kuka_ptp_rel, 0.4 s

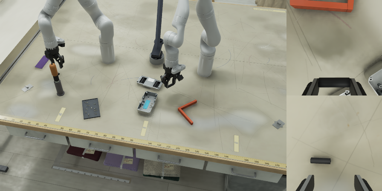R joints -43 24 11 122 -9 34 41, 277 -598 100, 0 1 -100, 33 95 1, 62. L joints 55 22 21 128 -14 32 -71, 307 135 101, 0 0 -100, 73 -68 0, 48. Camera 1592 259 1328, -68 -15 -72, -21 98 -1

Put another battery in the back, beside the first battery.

R: PTP_REL {A1 -0.35, A2 2.21, A3 -0.03, A4 0.51, A5 -1.09, A6 -2.65, A7 -0.62}
L: PTP_REL {A1 13.84, A2 1.66, A3 6.05, A4 -1.02, A5 -5.15, A6 0.78, A7 -20.40}
L: GRIP(42.1)
